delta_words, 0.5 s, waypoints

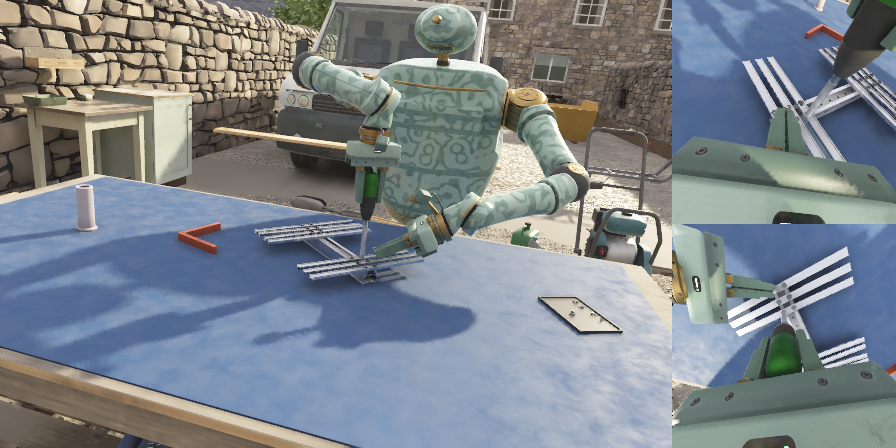R 97 277 1061, 0 100 0, -95 0 -31, 34. L 133 385 1011, -85 52 8, 9 0 100, 2. Base. Camera 457, 3 31 95, 100 -9 0

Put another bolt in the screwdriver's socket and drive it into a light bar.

R down 1 tipaway 0 close 10 L left 6 down 24 away 2 tipleft 1 close 2 B500500500
